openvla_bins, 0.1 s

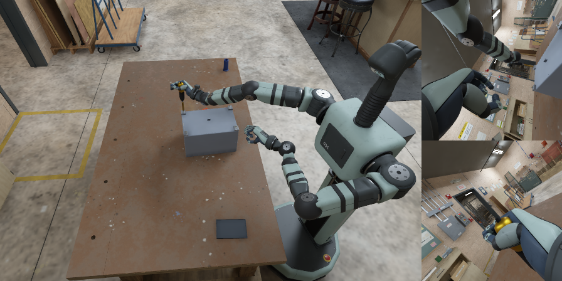R -210 -297 1427, -98 4 -18, -15 -78 61, 0, tips 13 34 101, 18 36 103, 4 32 102, -10 38 102. L 157 -20 1211, -79 22 57, 32 95 8, 6, tips 14 -26 91, 15 -53 92, 5 -37 62, -9 -34 55. Base. Camera 1251, 0 -67 -75

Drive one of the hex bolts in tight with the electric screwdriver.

129 129 128 128 128 128 0 128 128 128 128 128 128 128 128 128 128 128 128 128 128 128 128 128 128 19 128 128 128 128 128 128 128 128 128 128 128 128 128 128 128
